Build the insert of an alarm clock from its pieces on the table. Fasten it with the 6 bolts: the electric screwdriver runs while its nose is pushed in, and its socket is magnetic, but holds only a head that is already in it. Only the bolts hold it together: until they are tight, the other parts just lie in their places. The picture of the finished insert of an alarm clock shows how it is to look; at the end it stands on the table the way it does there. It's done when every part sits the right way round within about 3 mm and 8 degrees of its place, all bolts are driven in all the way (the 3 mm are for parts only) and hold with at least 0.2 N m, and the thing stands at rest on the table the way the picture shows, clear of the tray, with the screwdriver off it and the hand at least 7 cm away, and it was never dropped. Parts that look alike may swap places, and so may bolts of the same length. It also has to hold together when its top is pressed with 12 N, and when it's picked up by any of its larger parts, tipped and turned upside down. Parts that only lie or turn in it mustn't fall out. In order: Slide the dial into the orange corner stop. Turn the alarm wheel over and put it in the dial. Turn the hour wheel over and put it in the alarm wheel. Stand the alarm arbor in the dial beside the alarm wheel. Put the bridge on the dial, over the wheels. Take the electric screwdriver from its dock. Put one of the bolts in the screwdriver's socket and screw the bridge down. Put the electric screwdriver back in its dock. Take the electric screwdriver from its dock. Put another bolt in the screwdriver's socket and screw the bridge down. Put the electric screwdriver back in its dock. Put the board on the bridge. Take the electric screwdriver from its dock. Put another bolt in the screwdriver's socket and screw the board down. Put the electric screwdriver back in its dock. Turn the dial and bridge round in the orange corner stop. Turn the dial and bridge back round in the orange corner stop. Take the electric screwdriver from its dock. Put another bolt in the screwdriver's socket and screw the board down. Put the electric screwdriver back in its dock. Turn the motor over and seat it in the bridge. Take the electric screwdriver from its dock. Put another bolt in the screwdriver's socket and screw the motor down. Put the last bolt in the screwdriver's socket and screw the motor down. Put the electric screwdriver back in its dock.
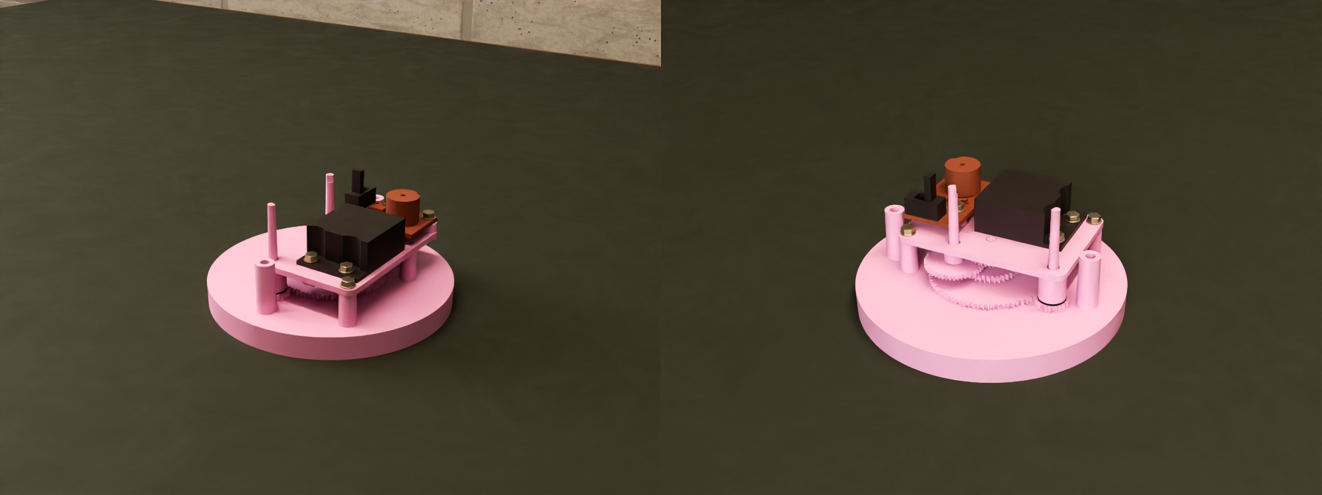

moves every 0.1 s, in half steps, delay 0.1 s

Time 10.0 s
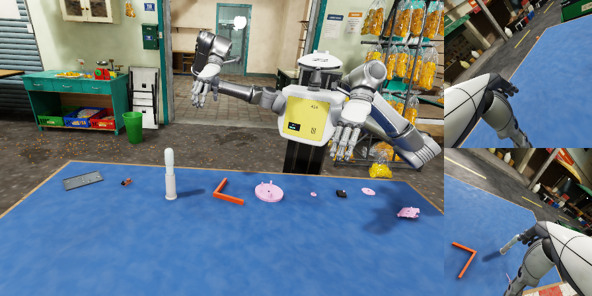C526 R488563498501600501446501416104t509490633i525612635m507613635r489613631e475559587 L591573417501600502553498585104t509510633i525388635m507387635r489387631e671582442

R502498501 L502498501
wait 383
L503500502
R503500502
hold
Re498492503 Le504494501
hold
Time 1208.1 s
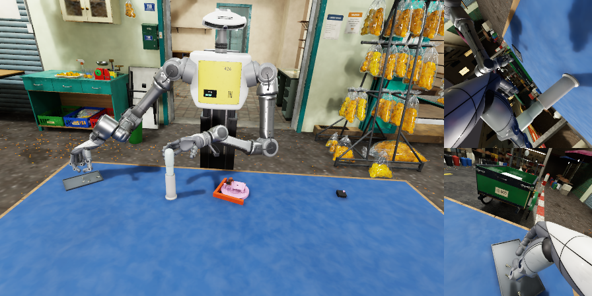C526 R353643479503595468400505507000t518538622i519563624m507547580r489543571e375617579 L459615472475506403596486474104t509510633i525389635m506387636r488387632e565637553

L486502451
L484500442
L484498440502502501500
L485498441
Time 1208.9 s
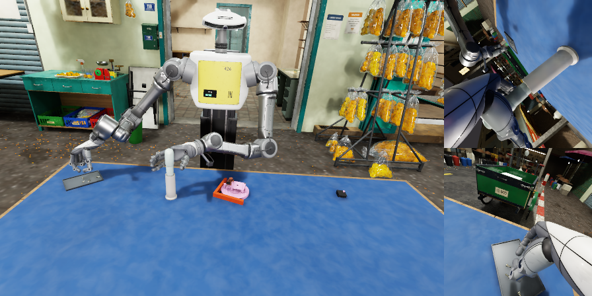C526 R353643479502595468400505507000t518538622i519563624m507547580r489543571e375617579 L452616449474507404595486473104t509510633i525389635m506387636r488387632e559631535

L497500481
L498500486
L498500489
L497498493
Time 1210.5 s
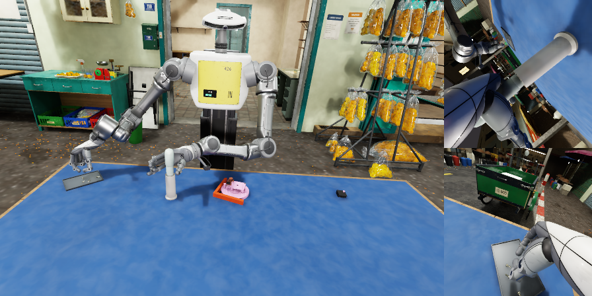C526 R353643479503595468400505507000t518538622i519563624m507547580r489543571e375617579 L450617443474507404595486473086t509510633i521390635m505427625r487417629e557628531

Lm501507477r502513463
Lm501501492r501501486
Lm501500495r501500493
Lm501500494r500500492
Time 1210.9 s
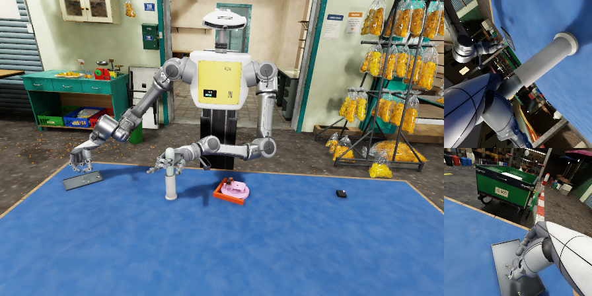C526 R353643479503595468400505507000t518538622i519563624m507547580r489543571e375617579 L450617443474507404595486473073t509510633i516388634m506453584r489458580e557628531

Lt501495501i500508501m500499496r500498490
Lt501493501i500509501r500498492
Li500508501m500499497
Lt501496500i500506500
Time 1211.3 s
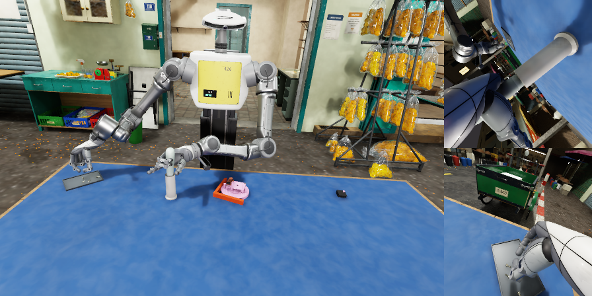C526 R353643479503595468400505507000t518538622i519563624m507547580r489543571e375617579 L450617443474507404595486473065t509506634i516395635m507454583r489459579e557628531

Lt501497500i500506500
Lt501497500i500505500
Lt501496500i500505500
Lt501496500i500506500
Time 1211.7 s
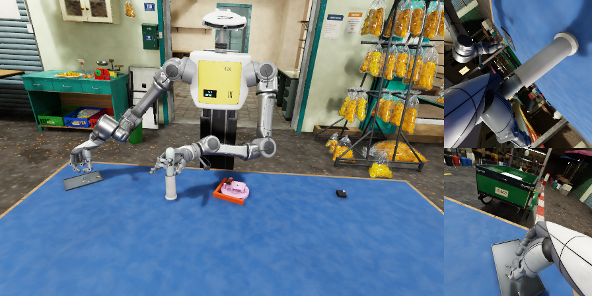C526 R353643479503595468400505507000t518538622i519563624m507547580r489543571e375617579 L450617443474507404595486473056t510501634i517402635m507454583r490459579e557628531

Lt501496500
Lt501496500i500505500
Lt501496500i500505500
Lt501496500i500505500
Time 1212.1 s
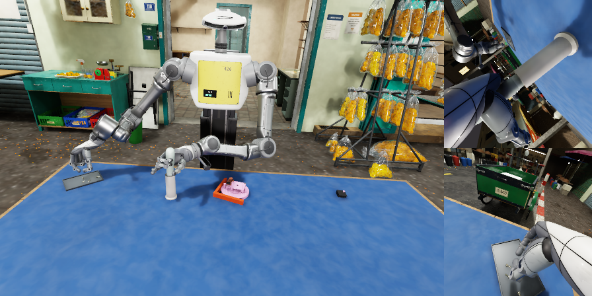C526 R353643479503595468400505507000t518538622i519563624m507547580r489543571e375617579 L450617443474507404595486473048t511496634i517408635m507454583r490459579e557628531

Lt501496500i500505500
Lt501496500i500505500
Lt501496500i500505500
Li500505500
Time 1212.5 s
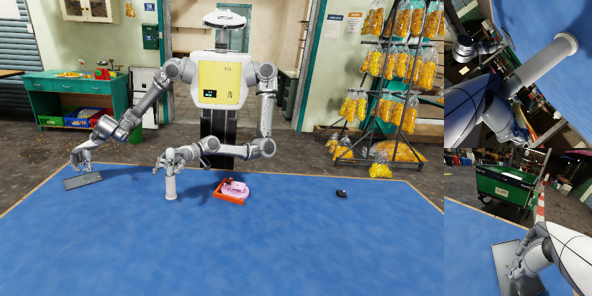C526 R353643479503595468400505507000t518538622i519563624m507547580r489543571e375617579 L450617443474507404595486473040t512491634i517415635m507454583r490459579e557628531

Lt501497500i500505500
Li500505500
Lt501497500i500505500
Lt500497500i499505500
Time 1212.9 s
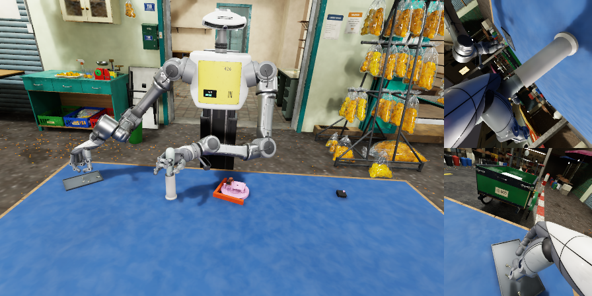C526 R353643479503595468400505507000t518538622i519563624m507547580r489543571e375617579 L450617443474507404595486473033t512487634i517421635m507454583r490459579e557628531

Lt501496500i500505500
Lt501496500i500505500
Lt501495500i500505500
Lt501495500i500505500
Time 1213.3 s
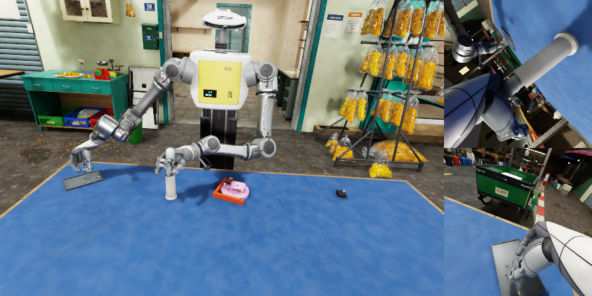C526 R353643479503595468400505507000t518538622i519563624m507547580r489543571e375617579 L450617443474507404595486473026t513483634i517427635m507454583r490459579e557628531

Lt501495500i500505500
Lt501495500i500505500
Lt501496500i500505500
Lt501496500i501506500
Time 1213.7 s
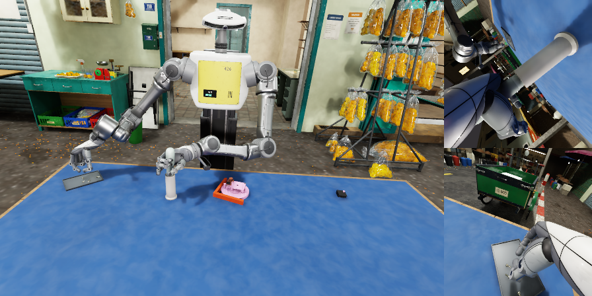C526 R353643479503595468400505507000t518538622i519563624m507547580r489543571e375617579 L450617443474507404595486473018t514477634i517433636m507454583r490459579e557628531

Lt501496500i500500499
Lt501496501i500499500
Lt501496500
Lt501495500
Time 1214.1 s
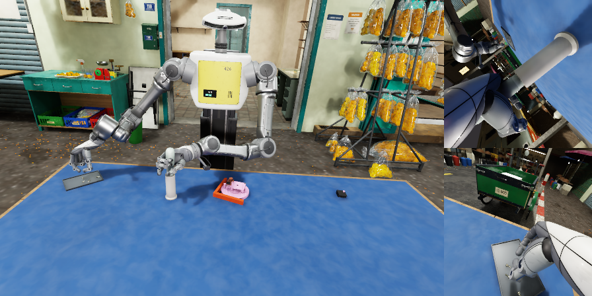C526 R353643479503595468400505507000t518538622i519563624m507547580r489543571e375617579 L450617443474507404595486473011t515472634i517435635m507454583r490459579e557628531

Lt501494500
Lt501495500
Lt501495500
Lt501495500
